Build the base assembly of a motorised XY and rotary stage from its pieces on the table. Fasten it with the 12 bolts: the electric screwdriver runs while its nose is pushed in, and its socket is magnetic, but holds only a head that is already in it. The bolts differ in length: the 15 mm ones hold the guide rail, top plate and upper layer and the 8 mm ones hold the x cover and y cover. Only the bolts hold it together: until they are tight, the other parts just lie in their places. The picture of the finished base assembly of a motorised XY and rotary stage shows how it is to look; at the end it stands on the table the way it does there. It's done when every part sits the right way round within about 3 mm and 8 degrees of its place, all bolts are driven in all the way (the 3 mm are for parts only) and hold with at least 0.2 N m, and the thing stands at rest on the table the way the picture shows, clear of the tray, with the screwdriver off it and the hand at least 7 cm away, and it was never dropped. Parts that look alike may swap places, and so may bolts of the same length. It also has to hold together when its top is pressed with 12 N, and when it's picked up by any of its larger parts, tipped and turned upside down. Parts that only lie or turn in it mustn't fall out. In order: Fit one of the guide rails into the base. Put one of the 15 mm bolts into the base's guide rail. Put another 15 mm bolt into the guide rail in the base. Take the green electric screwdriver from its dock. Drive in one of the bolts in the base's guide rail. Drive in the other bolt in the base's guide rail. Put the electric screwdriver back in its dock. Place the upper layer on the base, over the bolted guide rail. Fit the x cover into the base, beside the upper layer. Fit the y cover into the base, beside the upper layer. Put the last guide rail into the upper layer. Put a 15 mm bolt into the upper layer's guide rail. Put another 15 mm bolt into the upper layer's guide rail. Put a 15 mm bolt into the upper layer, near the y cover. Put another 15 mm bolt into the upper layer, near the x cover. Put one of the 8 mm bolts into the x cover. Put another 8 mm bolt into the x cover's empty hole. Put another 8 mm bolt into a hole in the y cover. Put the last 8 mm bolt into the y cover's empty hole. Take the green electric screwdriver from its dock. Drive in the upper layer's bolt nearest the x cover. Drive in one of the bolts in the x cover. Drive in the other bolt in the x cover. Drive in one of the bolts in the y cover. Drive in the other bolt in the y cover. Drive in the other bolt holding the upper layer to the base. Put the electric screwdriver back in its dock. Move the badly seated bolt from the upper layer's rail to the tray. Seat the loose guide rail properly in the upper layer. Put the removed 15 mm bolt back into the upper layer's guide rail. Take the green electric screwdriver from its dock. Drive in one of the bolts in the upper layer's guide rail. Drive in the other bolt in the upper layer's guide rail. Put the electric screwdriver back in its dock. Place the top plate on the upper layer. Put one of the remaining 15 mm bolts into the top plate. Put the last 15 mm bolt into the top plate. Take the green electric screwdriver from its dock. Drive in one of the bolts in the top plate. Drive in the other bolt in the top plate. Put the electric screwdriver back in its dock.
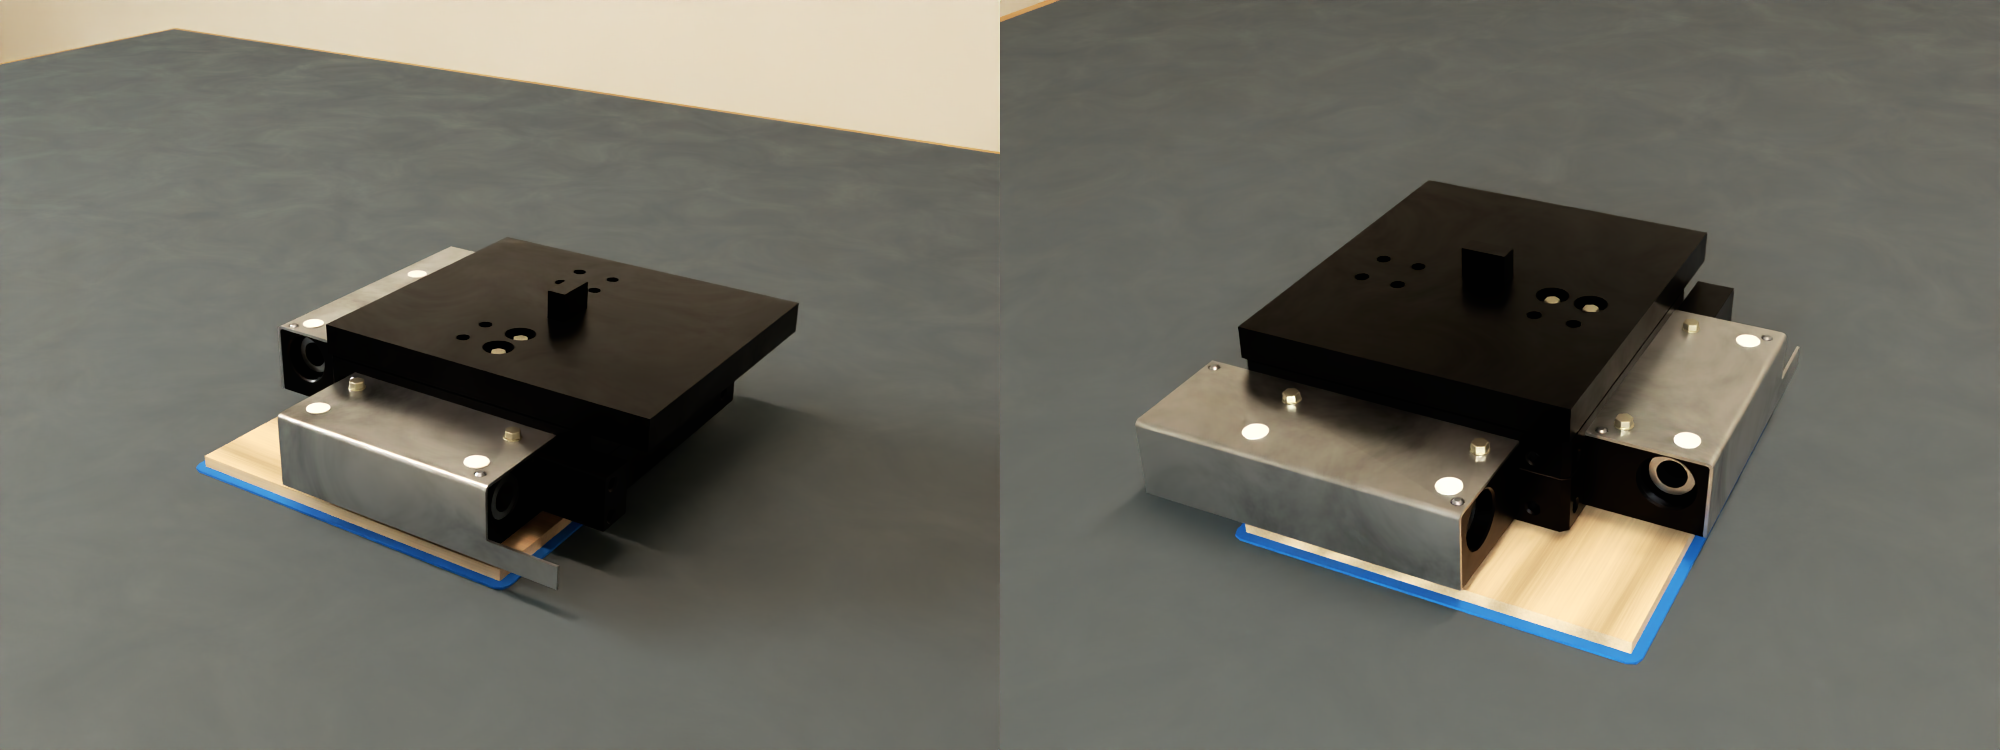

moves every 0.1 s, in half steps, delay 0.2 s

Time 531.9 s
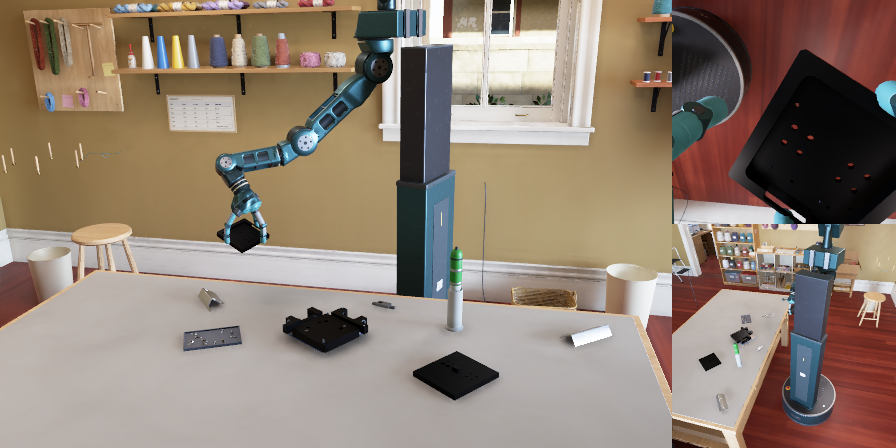C518 R426666746506599512423497563126t500445656i568539653m431540653e470593769

R500498500 B505500500
B503500501
B502500501
B502500501
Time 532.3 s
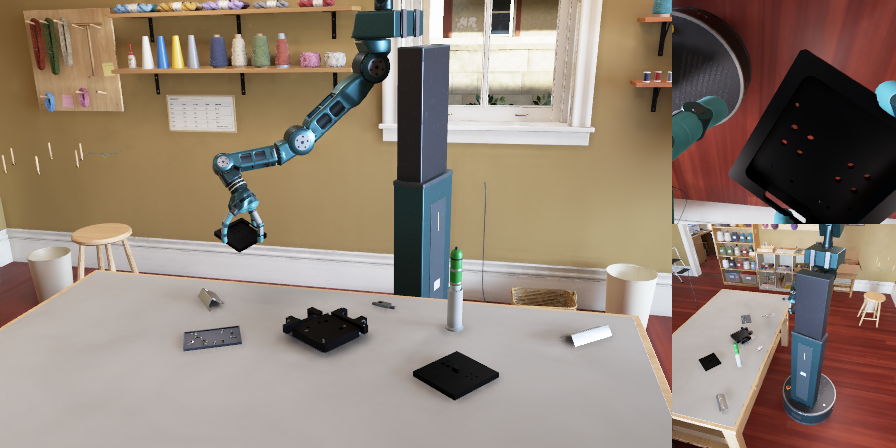C518 R423666747506599512423497563126t500445656i568539653m431540653e468592771

hold
hold
B501500500
B503500500
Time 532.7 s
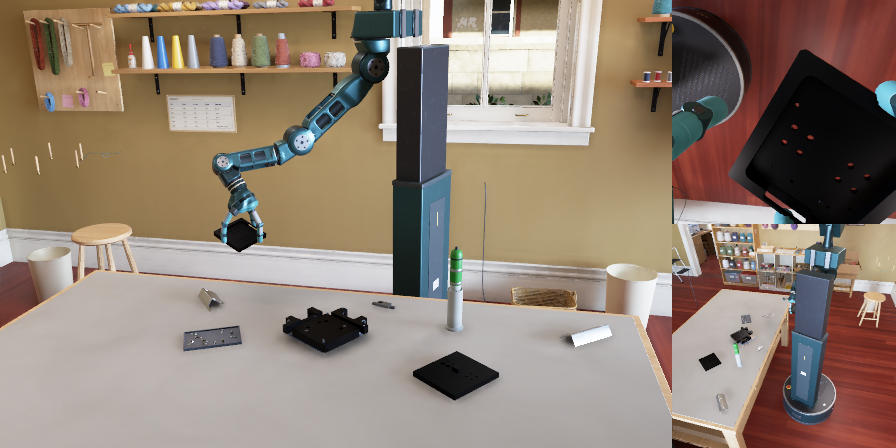C518 R423666747506599512423497563126t500445656i568539653m431540653e467592771

B504500500
B505500500
B505500500
B507500500
